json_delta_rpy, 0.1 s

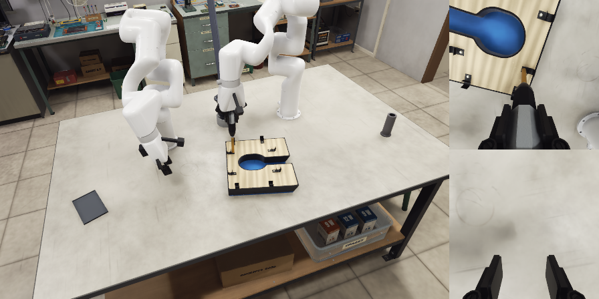R 367 -363 134, 5 23 -97, 98 -19 0, 50. L 290 -64 229, 0 -1 -100, 0 -100 1, 29. Camera 1276 -384 923, -74 21 -64, 32 95 -6

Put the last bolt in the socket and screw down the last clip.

{"right": {"position": {"x": -0.6, "y": -17.0, "z": 7.5}, "rotation": {"roll": -3.1, "pitch": 0.5, "yaw": 0.0}, "grip": 0.57}, "left": {"grip": 0.01}}
